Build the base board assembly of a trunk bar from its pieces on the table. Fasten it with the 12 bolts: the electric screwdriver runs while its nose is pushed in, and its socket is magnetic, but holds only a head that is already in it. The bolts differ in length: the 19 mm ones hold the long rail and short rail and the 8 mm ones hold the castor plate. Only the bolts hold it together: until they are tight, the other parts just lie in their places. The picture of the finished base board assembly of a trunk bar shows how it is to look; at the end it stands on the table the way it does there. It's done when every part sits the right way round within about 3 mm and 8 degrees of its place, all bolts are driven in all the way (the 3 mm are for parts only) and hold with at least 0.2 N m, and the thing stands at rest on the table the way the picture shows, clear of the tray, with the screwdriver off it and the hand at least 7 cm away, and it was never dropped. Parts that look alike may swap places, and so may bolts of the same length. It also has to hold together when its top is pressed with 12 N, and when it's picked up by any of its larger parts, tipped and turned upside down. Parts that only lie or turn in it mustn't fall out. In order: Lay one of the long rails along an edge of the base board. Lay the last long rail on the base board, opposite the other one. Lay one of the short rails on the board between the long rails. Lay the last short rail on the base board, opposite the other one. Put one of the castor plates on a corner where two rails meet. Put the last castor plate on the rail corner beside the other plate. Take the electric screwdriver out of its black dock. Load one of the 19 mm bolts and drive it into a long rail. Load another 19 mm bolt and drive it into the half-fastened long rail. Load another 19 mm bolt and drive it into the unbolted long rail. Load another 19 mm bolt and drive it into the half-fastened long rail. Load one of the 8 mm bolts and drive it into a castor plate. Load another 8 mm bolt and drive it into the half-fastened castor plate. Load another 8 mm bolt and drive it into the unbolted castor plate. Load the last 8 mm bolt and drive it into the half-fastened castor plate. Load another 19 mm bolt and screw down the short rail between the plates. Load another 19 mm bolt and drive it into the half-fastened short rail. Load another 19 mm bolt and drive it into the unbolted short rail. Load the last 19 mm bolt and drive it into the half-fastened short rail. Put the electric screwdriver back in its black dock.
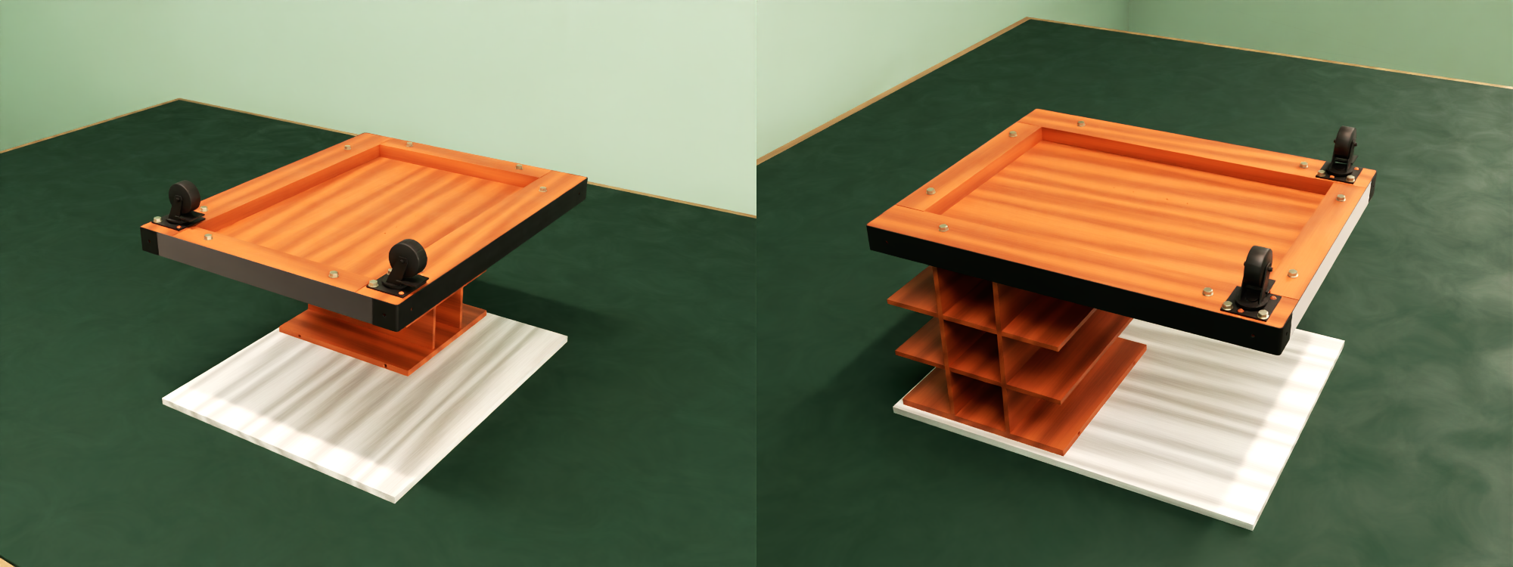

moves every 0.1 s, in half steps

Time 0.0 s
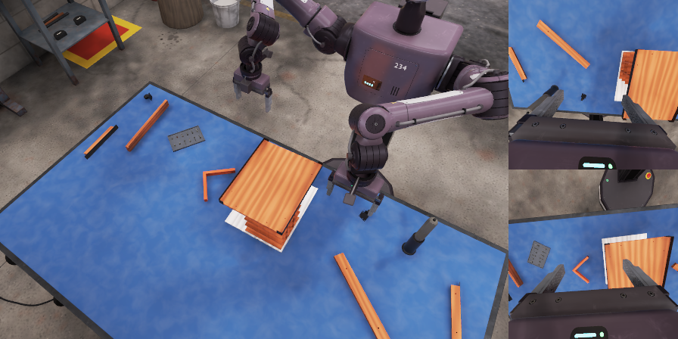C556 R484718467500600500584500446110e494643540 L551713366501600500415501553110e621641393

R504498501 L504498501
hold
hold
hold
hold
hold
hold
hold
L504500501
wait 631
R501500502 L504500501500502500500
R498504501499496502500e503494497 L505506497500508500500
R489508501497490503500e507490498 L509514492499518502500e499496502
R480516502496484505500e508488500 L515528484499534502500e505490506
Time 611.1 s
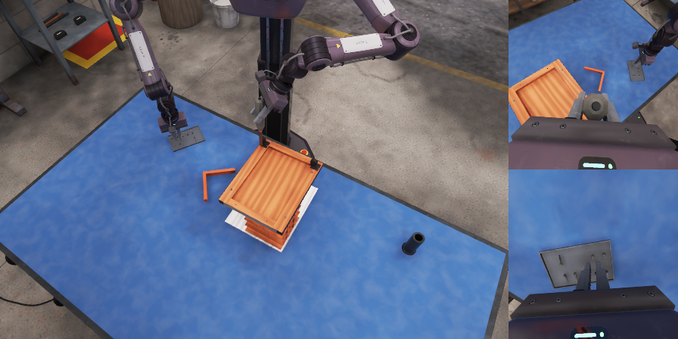C556 R399793491500600500406500467009e380659527 L485713446444581483470500595029e595666479

hold
hold
hold
hold
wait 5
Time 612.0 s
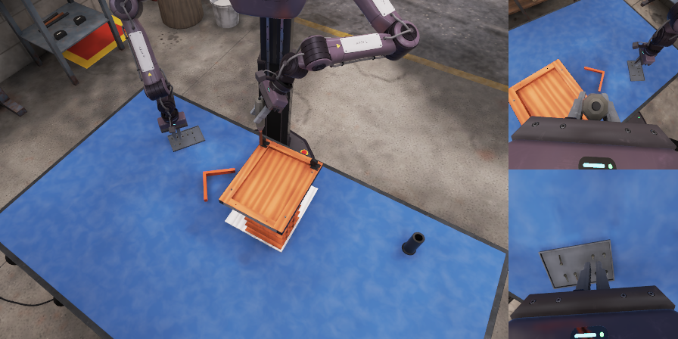C556 R399793491500600500406500467009e380659527 L485713446444581483470500595029e595666479

hold
hold
hold
hold
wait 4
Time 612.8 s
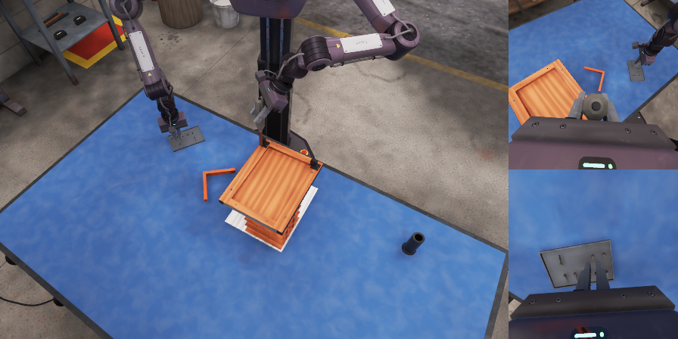C556 R399793491500600500406500467009e380659527 L485713446444581483470500595029e595666479

hold
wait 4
L503502503
L501510502
L501512502
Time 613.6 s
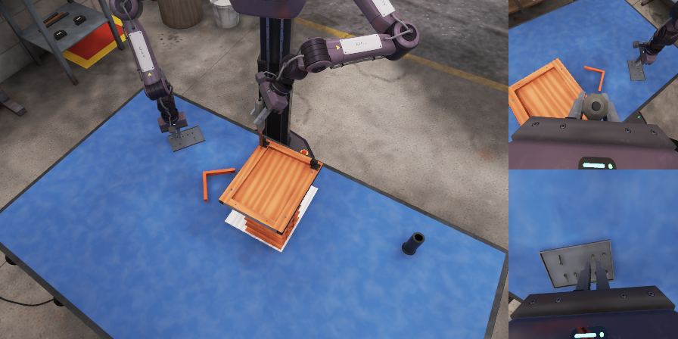C556 R399793491500600500406500467009e380659527 L485715446444581483470500595029e595666480

L501506502
L502504501
hold
L503500505
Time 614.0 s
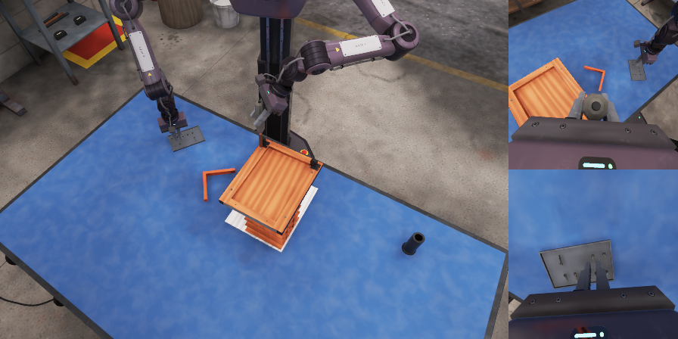C556 R399793491500600500406500467009e380659527 L485716445444581483470500595029e595667480

L505500506
L503500505
L499498504
L499498502
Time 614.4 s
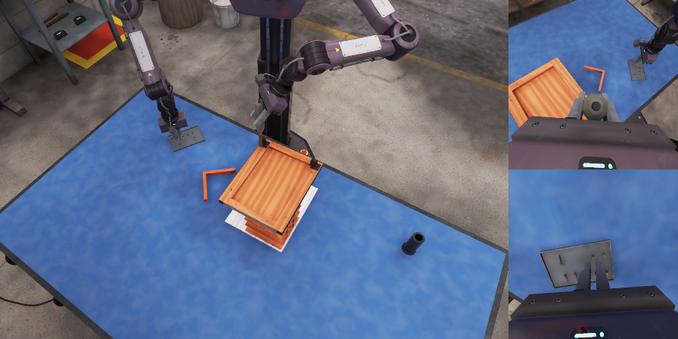C556 R399793491500600500406500467009e380659527 L485717446444581483470500595029e595667480

L501498498
hold
L504496499
L506496502
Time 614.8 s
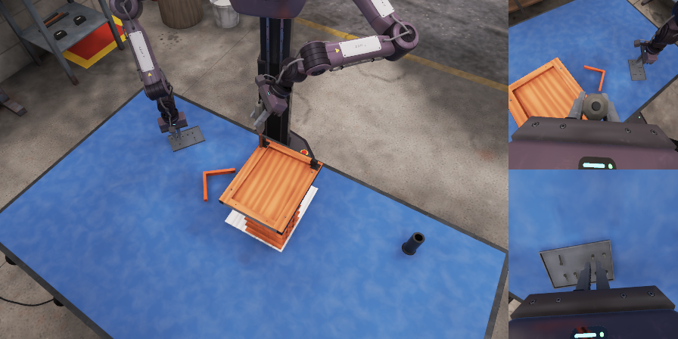C556 R399793491500600500406500467009e380659527 L485717445444581483470499595029e595667480

L507496506
L505498506
L501500502
hold
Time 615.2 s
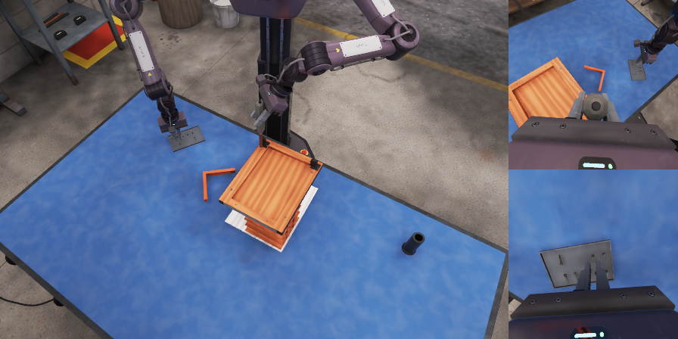C556 R399793491500600500406500467009e380659527 L485717446444581483470500595029e596667480

hold
hold
hold
hold
hold
hold
L501498502
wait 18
L501500502
L501508502
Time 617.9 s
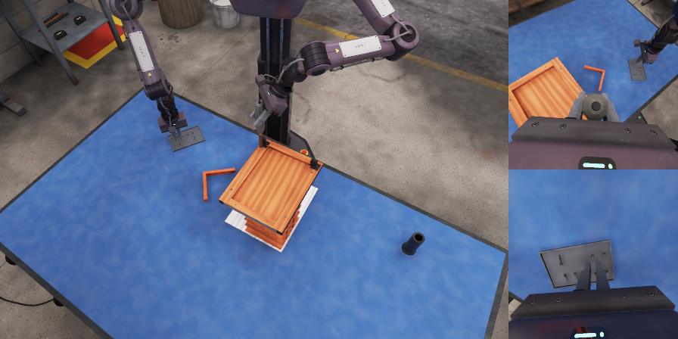C556 R399793491500600500406500467009e380659527 L485717446444581483470500595029e595667480

L503512503
L503510503
L504508501
L503508503
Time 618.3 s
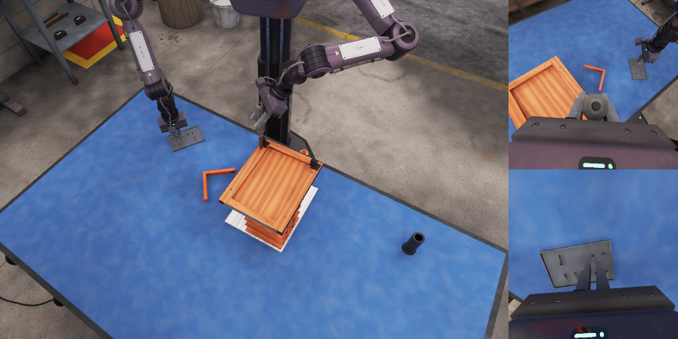C556 R399793491500600500406500467009e380659527 L485719446444581483470500595029e595668481

L501510502
L502512501
hold
L502510501
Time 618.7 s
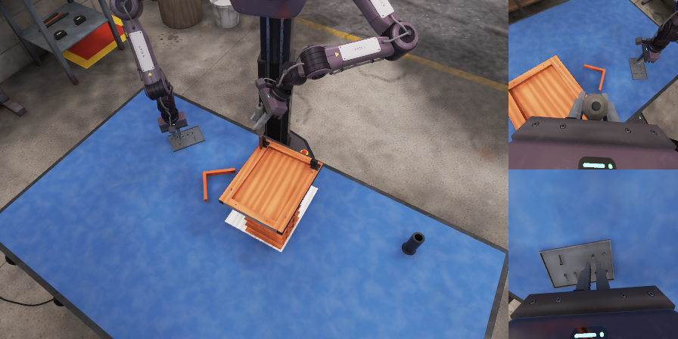C556 R399793491500600500406500467009e380659527 L485720446444581483470500595029e595668481

L501510502
hold
hold
hold
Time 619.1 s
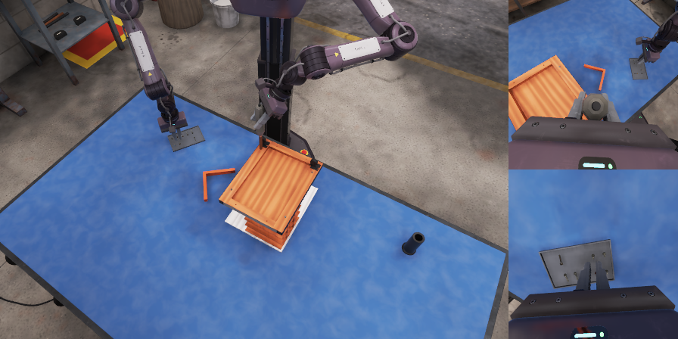C556 R399793491500600500406500467009e380660527 L485720446444581483470500595029e595669481

hold
hold
hold
Le495522515
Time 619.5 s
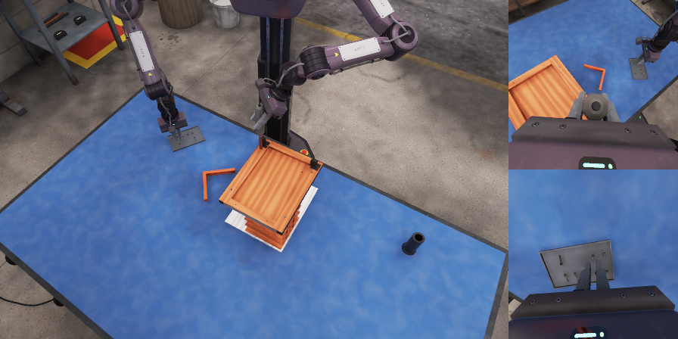C556 R399793491500600500406500467009e380660527 L485720446444581483470500595029e595669481

hold
R502508501
R502518501
R502522501
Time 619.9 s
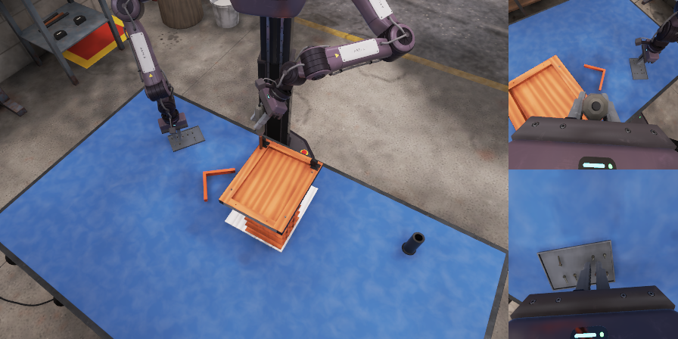C556 R399795491500600500406500467009e381661526 L485721446444581483470500595029e594671483

R499522502
R499516502
R502506501
hold
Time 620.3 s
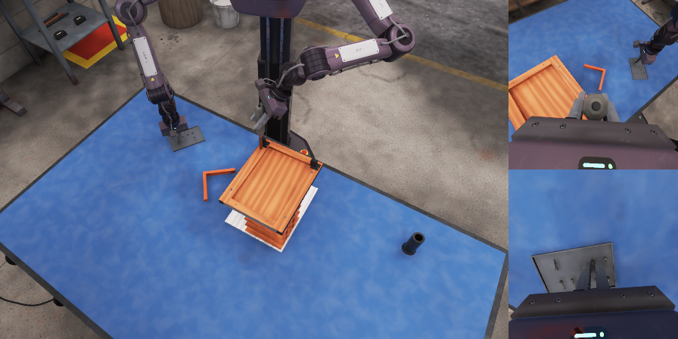C556 R398799491500600500406500467009e383663525 L485721446444581483470500595029e594671483

R502500501
hold
L503508503
hold
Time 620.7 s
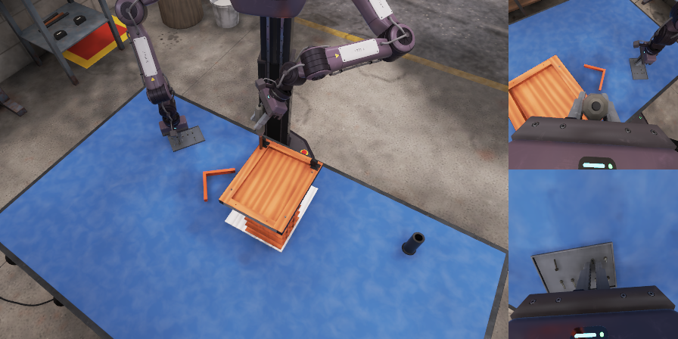C556 R398799491500600500406500467009e383663525 L485721446444581483470500595029e594671483

hold
L502508501
hold
hold
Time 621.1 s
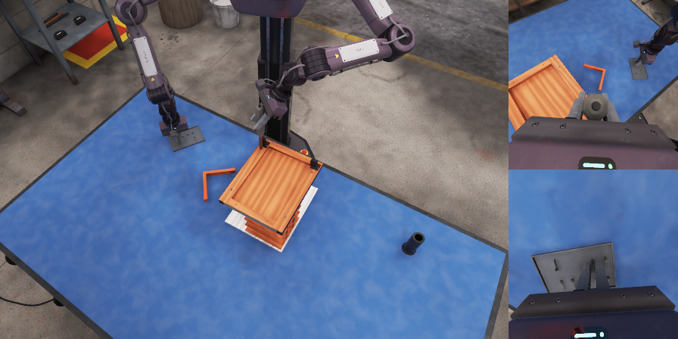C556 R398799491500600500406500467009e383663525 L485721446444581483470499595029e594671483

hold
L503508503
hold
hold
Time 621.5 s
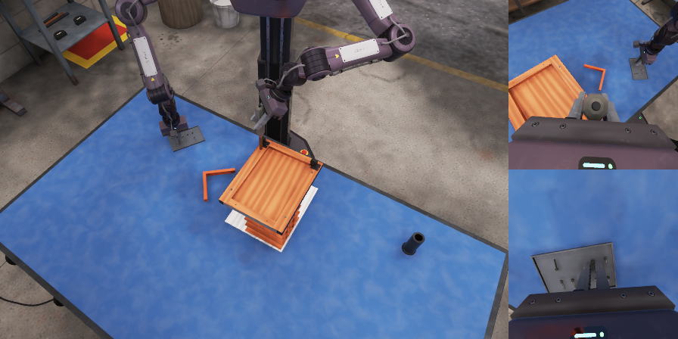C556 R398799491500600500406500467009e383663525 L485721446444581483470500595029e595671483

L501508502
R502502501500500500497
hold
hold
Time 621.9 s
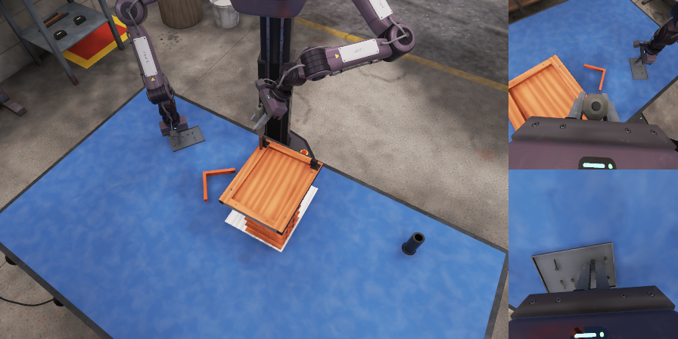C556 R398799491500600500406500467009e383663525 L485721446444581483470500595029e594671483

R502502501500500500507
R501502502500500500497
hold
hold
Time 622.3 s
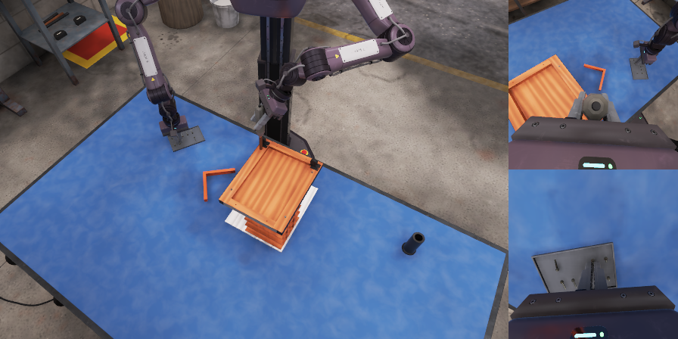C556 R399799491500600500406500467005e383663525 L485721446444581483470500595029e594671483

R498498501500500500497 L501508502
R499494502
R500488500 L503508503
R502480501 L503508503
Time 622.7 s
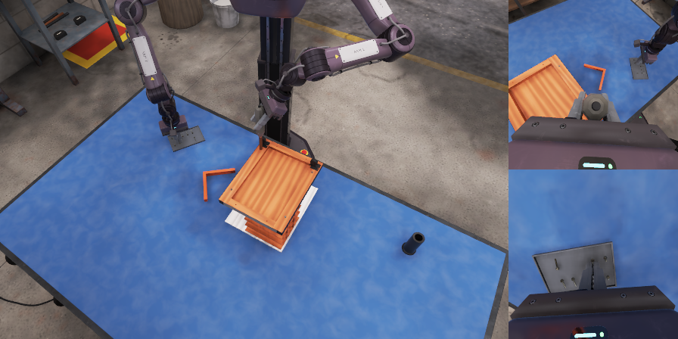C556 R399798491500600500406500467002e382663525 L485721446444581483470500595029e594671483

R502476501500500500507
R502474501
R500482500
R500492500
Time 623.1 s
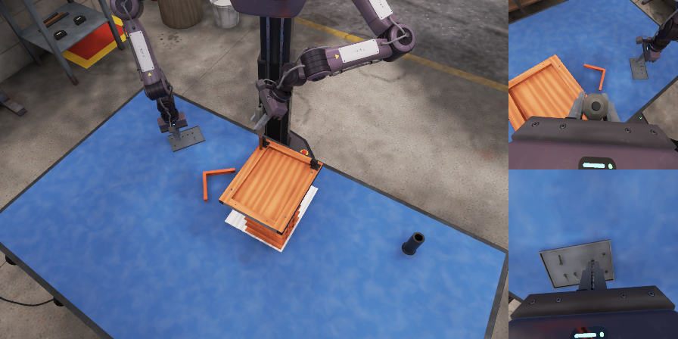C556 R398793491500600500406500467002e380659527 L485721446444581483470500595029e595671483

hold
R502498501
hold
hold
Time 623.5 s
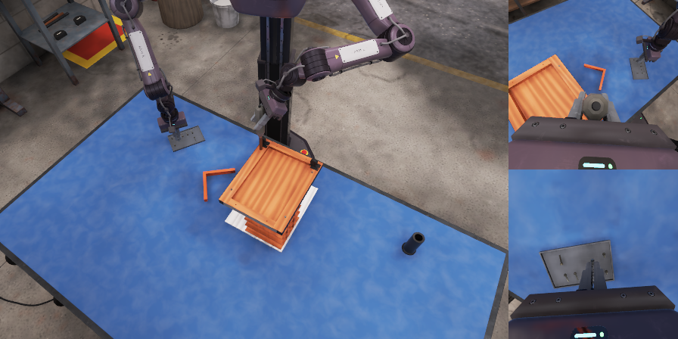C556 R399793491501600500406501467002e380659527 L485722446444581483470500595029e594671483

hold
hold
hold
hold
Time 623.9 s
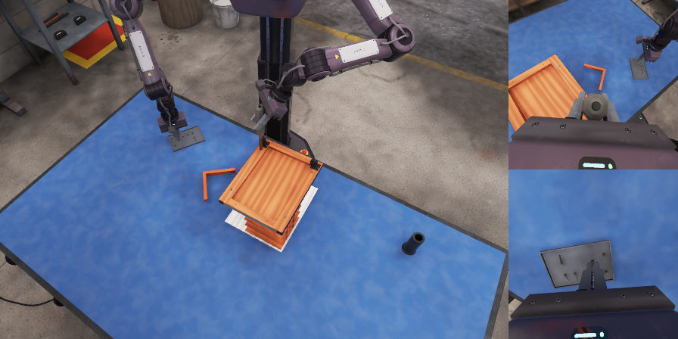C556 R399793491501600500406501467002e380659527 L485722446444581483470500595029e595671483

hold
hold
hold
hold
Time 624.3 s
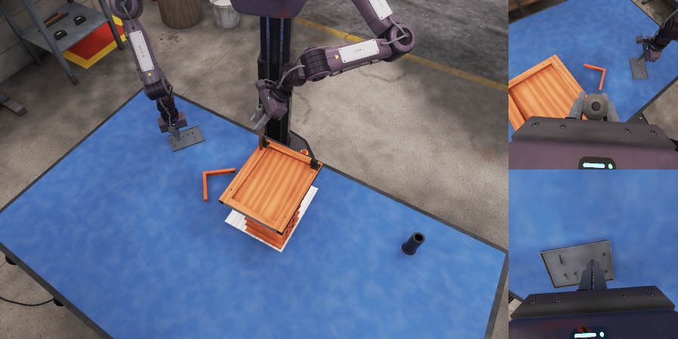C556 R399793491500600500406501467002e380659527 L485722446444581483470500595029e595671483

hold
L501508502
hold
hold
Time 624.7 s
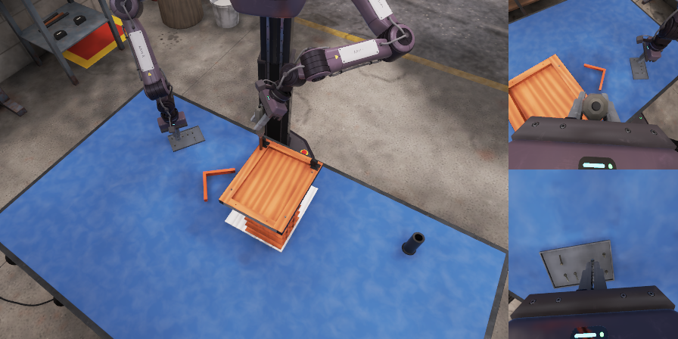C556 R399793491500600500406501467002e380659527 L485722446444581483470500595029e594671483

hold
hold
L503508503
hold
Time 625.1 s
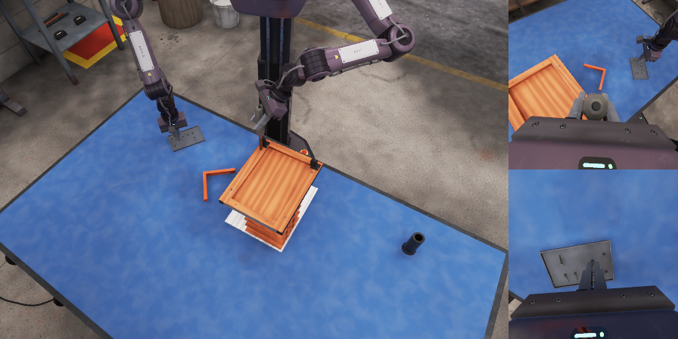C556 R399793491500600500406501467002e380659527 L485722446444581483470500595029e594671483

hold
hold
hold
hold
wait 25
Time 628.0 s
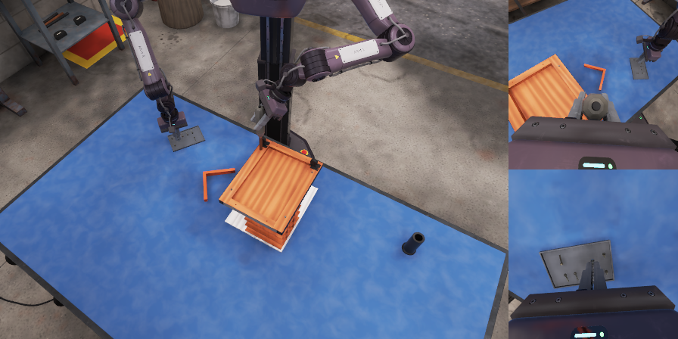C556 R399793491500600500406501467002e380659527 L485722446444581483470500595029e595671483

R502490501 L503502503
R502478501 L503490503
R505460497498500499500 L503472503
R513446491493500496500 L501454502
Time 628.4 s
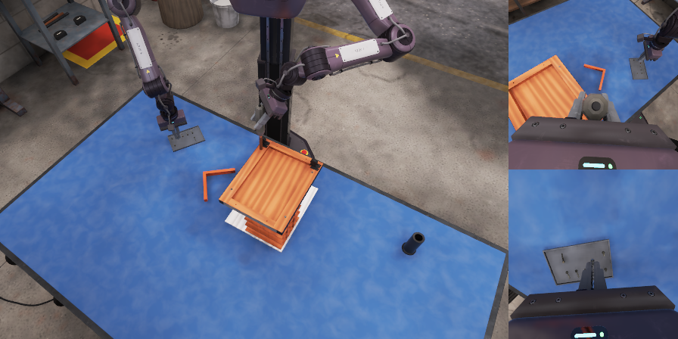C556 R399788490501600500406501467002e378656529 L485720446444581483470500595029e595671483

R529440473482498490500 L502440501
R547442456469496484500 L498438501
R560444441458494479500 L482442497
R566444434453494477500 L462448488
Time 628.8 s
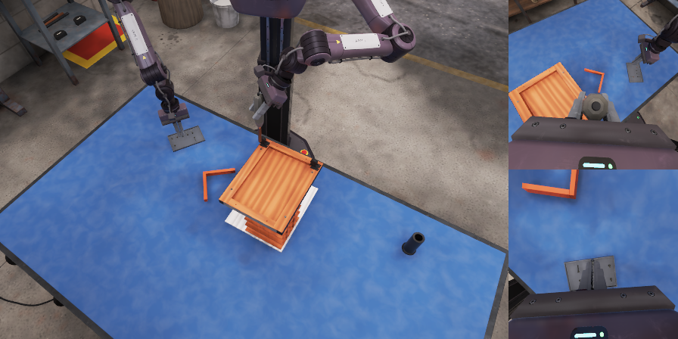C556 R408775481512597479407503464002e373650537 L484707445444581483470500595029e592667478

R569446431451496475500 L441456482
R571448430451496475500 L425466479e428476447
R572454428449494476500 L417478477
R572458428444494477500e513534485 L418486473e422484462
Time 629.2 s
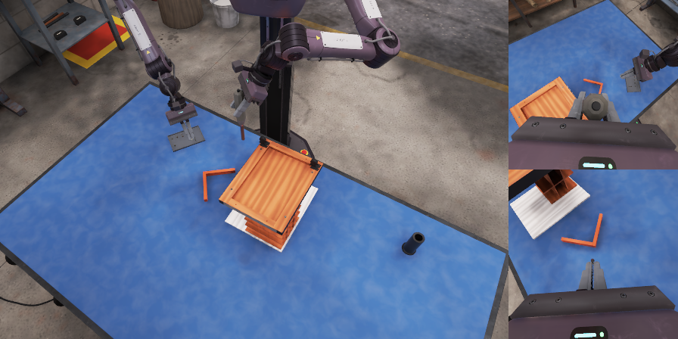C556 R423764465529579447409506459002e372651541 L468700440444581483470500595029e576664467

R576462429444496477500 L420500476498500501500
R578464427444496477500 L423510477
R575468431444496477500 L436516483
R571472432444498477500 L452520487
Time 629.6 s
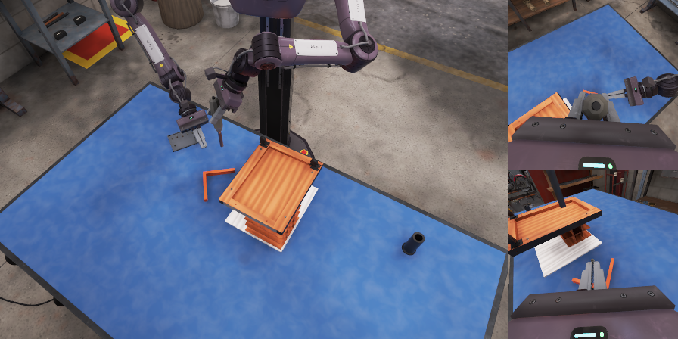C556 R439757448542545422411503454002e379664536 L450702435444581482470500595029e560663463

R561480443455500482500 L473524492
R549490456470500489500 L490528497
R533498466485500493500 L499526502
R523502473 L503522503
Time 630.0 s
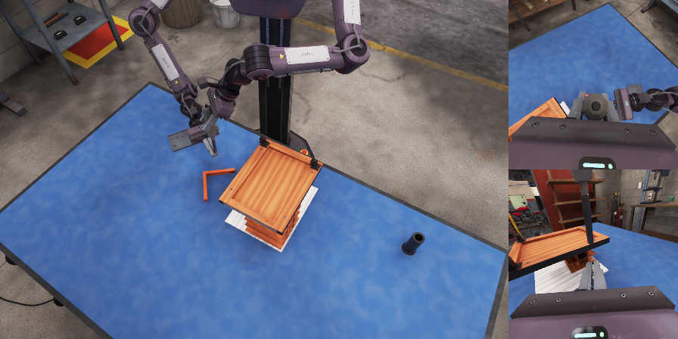C556 R449754437546521414412501453002e390677530 L446708433444581482470500595029e556665464

R513502483 L503512503
R508502494 L503504503
R502500499 L503500503
hold
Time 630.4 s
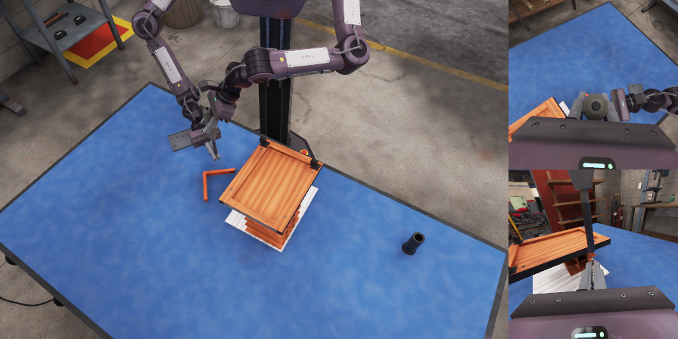C556 R450755435546521414412501453002e392678529 L446711434444581482470500595029e557666464

hold
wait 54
L504498501
L503504503
L503512503
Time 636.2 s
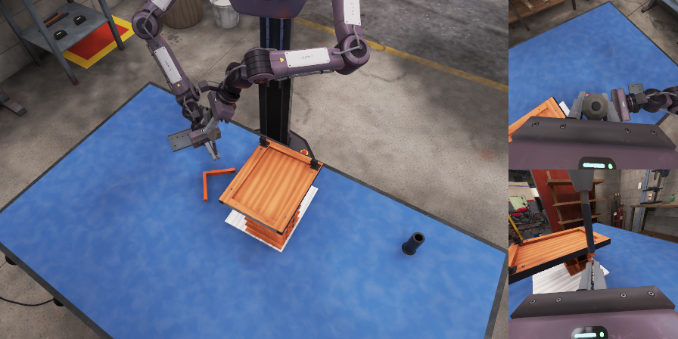C556 R450755435546521414412501453002e392678529 L446711434444581482470500595029e557666464

L503514503
L503510503
L503504503
L503500503
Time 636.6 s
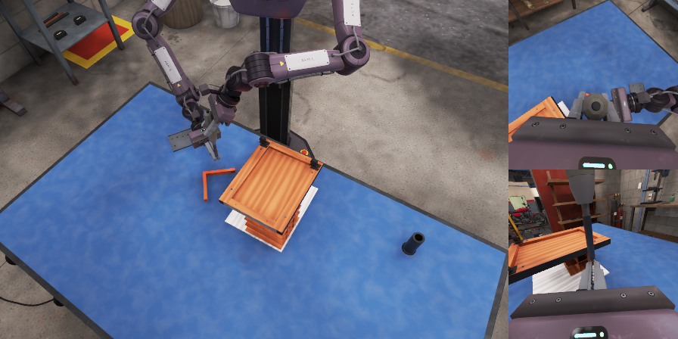C556 R450755435546521414412501453002e392678529 L446714434444581482470500595029e557668465

L503498503
L503498503
L503498503
L503498503
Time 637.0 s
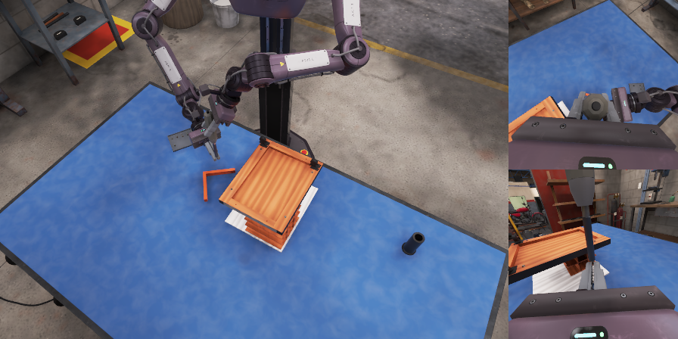C556 R450755435546521414412501453002e392678529 L446715434444581482470500595029e557668465

L503500503
hold
L504498501
hold
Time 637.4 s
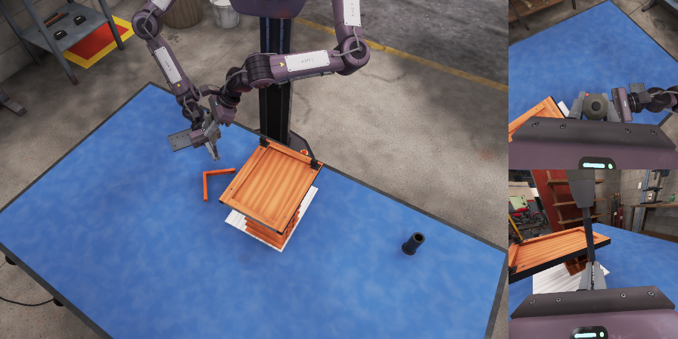C556 R450755435546521414412501453002e392678529 L446715434444581482470501595029e557668465

hold
hold
hold
hold
hold
hold
L503496503
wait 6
L503498503
L503502503
L503504503
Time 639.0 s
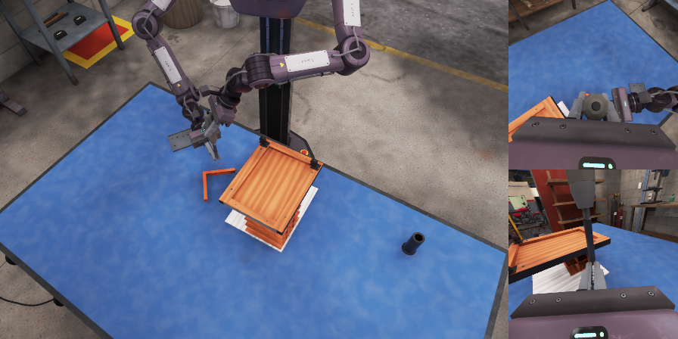C556 R450755435546522414412501453002e392678529 L446716434444581482470500595029e557668465

L504506501
L504508501
R504492501498500499507 L505508504
R504492501496500499500 L505506504
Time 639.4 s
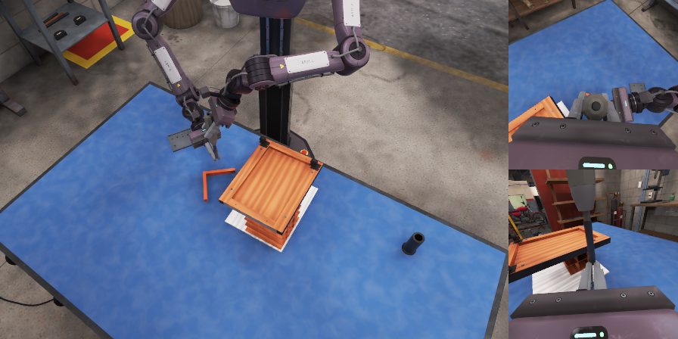C556 R450756435546522414412501453003e392678529 L446717434444581482470500595029e557669466

R504492501494500498500
R504492499491500495500
R504494499484500491500
R502494499478500489500
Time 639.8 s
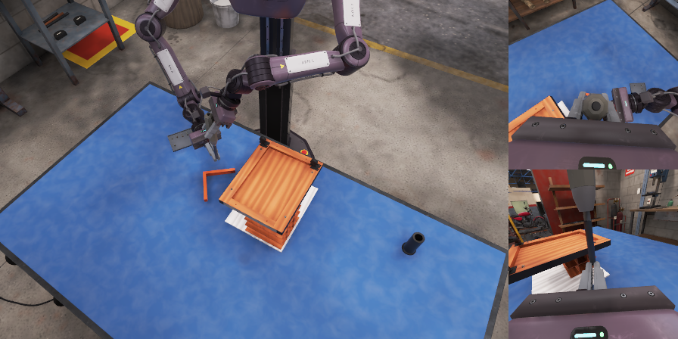C556 R450755435546515413412501453003e395682529 L446717434444581482470501595029e558669466

R504494499478500489500
R504494501483500493500
hold
hold
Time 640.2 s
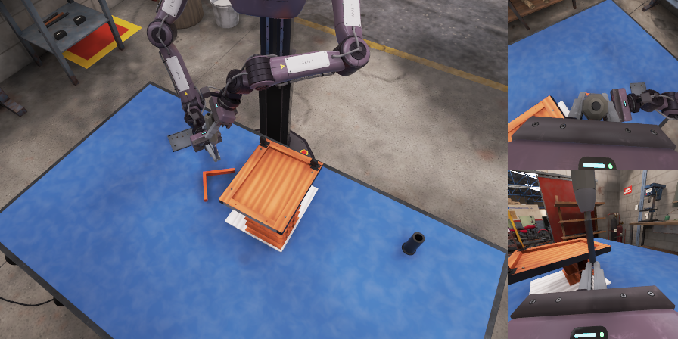C556 R451755434547503412412500453002e402688530 L446717434444581482470501595029e558669466

L501500504
L501498504
L501496504
L503496503
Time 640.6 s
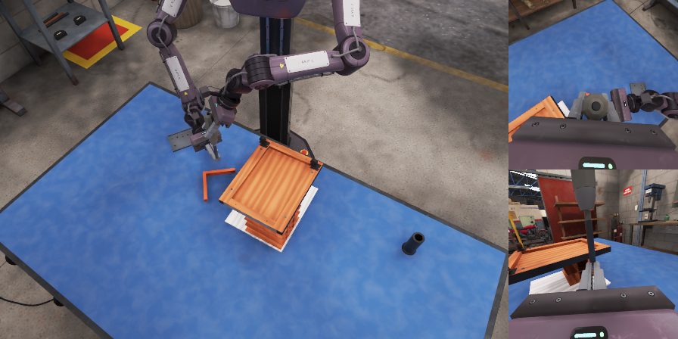C556 R450755434547503412412500453002e402688530 L446716434444581482470501595029e557668465

hold
hold
L501498504
hold
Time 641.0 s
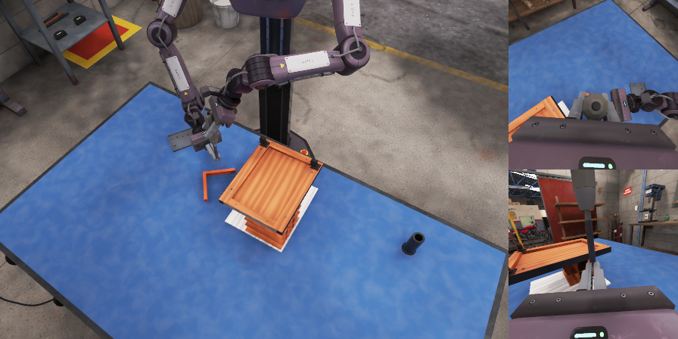C556 R451755434547503412412500453002e402688530 L446716434444581482470501595029e557668465

hold
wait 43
R502498501500500500514
R502498501500500500507
hold
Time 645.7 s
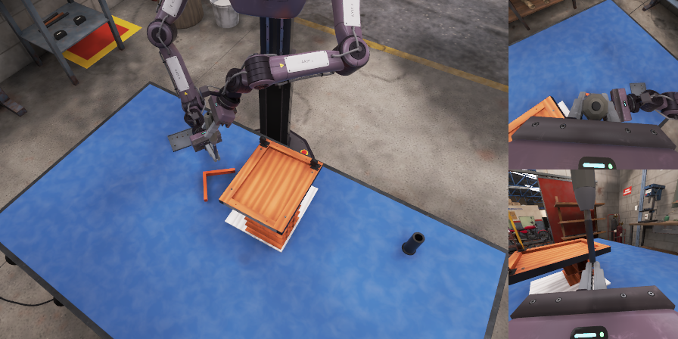C556 R450755434547503412412500453005e402688530 L446716434444581482470501595029e557668465

hold
R500498506500500500497 L504496501
R496498513
R489498524503500503495
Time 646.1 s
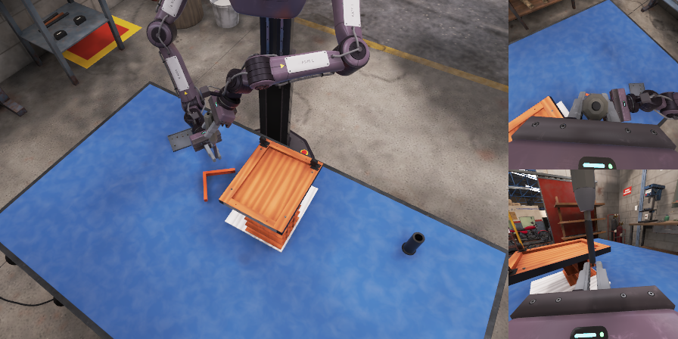C556 R450755435547503412412500453013e402688531 L446716434443581482470500595029e557668466

R476502539510500507497
R461506547521500513500
R445514552536500519500e417420511
R435518556547502523500
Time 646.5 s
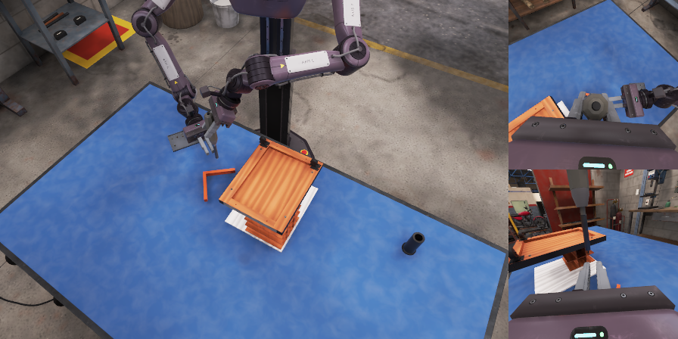C556 R441757444545522414412500453004e388676534 L446716434444581482470500595029e557668466

R432522561551502526506
R435526564553500526500 L506492502
R435528564553500526497 L510480503
R433532563551502526500 L521468506
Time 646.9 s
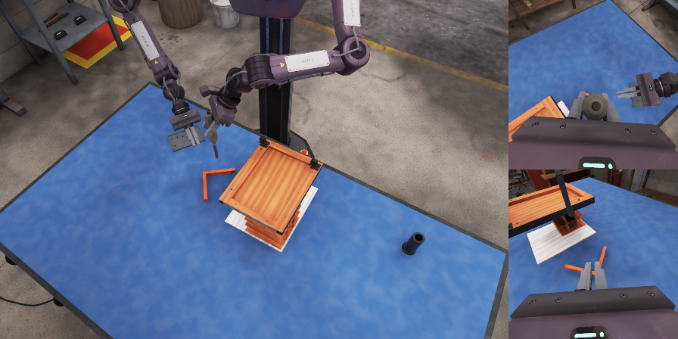C556 R426763458536561429411501455005e375657540 L446715434444581482470500595029e558668465

R433536563551502526504 L542460515e531484495
R433538563551502524500 L565456522
R435540562551502524500 L582454527
R435542562549502525500 L591460532
